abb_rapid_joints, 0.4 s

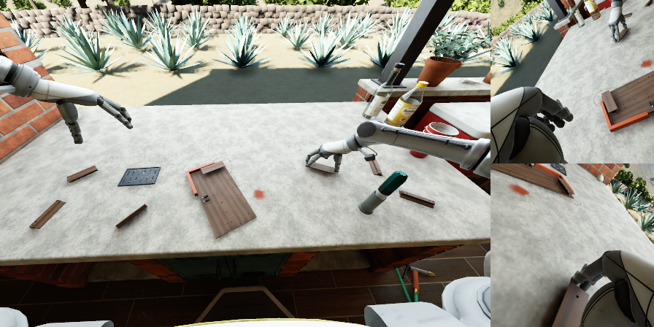R joints 54 77 -65 99 113 -46 -46, 616 -370 18, 1 1 -100, 42 91 1, 104, tips 9 -10 133, 26 112 135, 6 113 135, -11 44 71. L joints 45 96 -25 119 114 -65 -11, 538 378 284, 0 0 -100, -64 77 0, 104, tips 9 10 133, 25 -112 135, 6 -113 135, -11 -113 132. Torso joints 616. Base. Camera 135 -3 555, 69 -3 -72, -4 -100 0
T_ROB_R: MoveAbsJ [53.8,77.0,-65.0,98.6,112.8,-45.5,-45.9], vmax, fine, tool0;
T_ROB_R: g_MoveTo 103.7;
T_ROB_R: Set_thumb [8.7,-10.3,133.0];
T_ROB_R: Set_index [25.8,112.3,134.9];
T_ROB_R: Set_middle [6.5,112.7,135.3];
T_ROB_R: Set_ring [-10.7,43.6,71.3];
T_ROB_L: MoveAbsJ [45.5,96.0,-24.8,118.7,113.7,-65.1,-10.9], vmax, fine, tool0;
T_ROB_L: g_MoveTo 103.7;
T_ROB_L: Set_thumb [8.7,10.2,132.9];
T_ROB_L: Set_index [24.6,-112.4,134.6];
T_ROB_L: Set_middle [6.4,-112.8,135.0];
T_ROB_L: Set_ring [-11.3,-113.0,131.7];
Set_torso [615.5];
Set_base [0.0,0.0,0.0];

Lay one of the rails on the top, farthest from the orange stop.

T_ROB_R: MoveAbsJ [53.7,76.8,-65.0,98.5,112.7,-45.5,-45.9], vmax, fine, tool0;
T_ROB_R: Set_thumb [8.8,-8.6,133.5];
T_ROB_R: Set_index [25.8,111.3,135.4];
T_ROB_R: Set_middle [6.5,112.7,135.4];
T_ROB_R: Set_ring [-10.5,43.7,71.5];
T_ROB_L: Set_thumb [8.7,9.7,132.9];
T_ROB_L: Set_index [24.5,-112.3,134.4];
T_ROB_L: Set_middle [6.4,-113.0,135.0];
Set_base [0.0,-0.2,0.0];
